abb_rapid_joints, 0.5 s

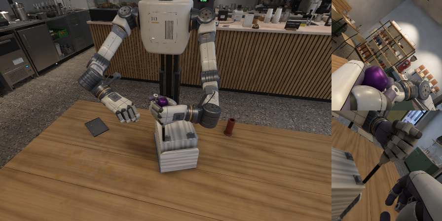R joints 53 18 -42 70 80 -60 -44, 661 -8 272, 12 32 -94, 33 88 34, 3, tips 18 33 106, 18 60 108, 6 44 74, -10 41 66, -21 39 60. L joints 43 12 -11 57 112 -76 6, 636 64 374, -44 -89 9, -90 43 -9, 0, tips 37 -65 102, 20 -35 72, 5 -34 71, -9 -32 64, -22 -31 61. Torso joints 799. Base. Camera 1103 223 712, -77 -16 -62, -21 98 0
T_ROB_R: MoveAbsJ [52.8,17.6,-41.5,70.3,80.3,-60.2,-43.9], vmax, fine, tool0;
T_ROB_R: g_MoveTo 3.5;
T_ROB_R: Set_thumb [18.0,33.5,106.3];
T_ROB_R: Set_index [18.3,60.4,108.2];
T_ROB_R: Set_middle [6.2,43.5,73.9];
T_ROB_R: Set_ring [-10.1,40.5,65.8];
T_ROB_R: Set_little [-21.5,39.1,59.6];
T_ROB_L: MoveAbsJ [42.7,11.5,-10.6,56.6,111.6,-76.0,5.5], vmax, fine, tool0;
T_ROB_L: g_MoveTo 0.0;
T_ROB_L: Set_thumb [36.5,-65.4,101.8];
T_ROB_L: Set_index [19.6,-35.1,71.8];
T_ROB_L: Set_middle [5.4,-34.2,70.6];
T_ROB_L: Set_ring [-9.3,-31.8,63.7];
T_ROB_L: Set_little [-21.5,-30.9,61.0];
Set_torso [798.5];
Set_base [0.0,0.0,0.0];

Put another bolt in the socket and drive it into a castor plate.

T_ROB_R: MoveAbsJ [52.9,17.4,-41.5,69.8,80.3,-60.2,-44.1], vmax, fine, tool0;
T_ROB_R: g_MoveTo 3.2;
T_ROB_R: Set_index [18.3,60.1,108.1];
T_ROB_R: Set_middle [6.1,43.5,73.8];
T_ROB_R: Set_ring [-10.1,40.4,65.0];
T_ROB_R: Set_little [-21.3,39.1,59.7];
T_ROB_L: MoveAbsJ [42.7,11.2,-10.6,55.3,111.6,-76.3,4.6], vmax, fine, tool0;
T_ROB_L: Set_thumb [33.6,-70.9,98.5];
T_ROB_L: Set_index [21.4,-42.0,53.9];
T_ROB_L: Set_middle [7.4,-45.3,56.6];
T_ROB_L: Set_ring [-10.2,-41.8,55.0];
T_ROB_L: Set_little [-21.4,-40.0,49.2];
